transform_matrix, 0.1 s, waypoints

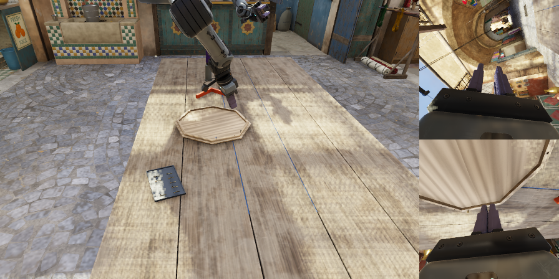R 322 -176 70, 30 22 -93, -50 86 5, 6. L 426 166 410, 20 -96 21, 61 -4 -79, 27. Base. Camera 389 -1292 595, -13 83 -54, 99 16 1
right matrix: -0.813 -0.501 0.295 0.322 -0.452 0.864 0.222 -0.176 -0.367 0.047 -0.929 0.070; gripper: 0.006
left matrix: -0.764 0.614 0.197 0.426 -0.283 -0.045 -0.958 0.166 -0.580 -0.788 0.208 0.410; gripper: 0.027
base: 0.000 0.000 0.000

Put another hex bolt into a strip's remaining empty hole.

right matrix: -0.789 -0.493 0.366 0.333 -0.425 0.869 0.253 -0.153 -0.443 0.044 -0.895 0.058; gripper: 0.000
left matrix: -0.768 0.608 0.199 0.426 -0.284 -0.045 -0.958 0.165 -0.574 -0.792 0.207 0.411
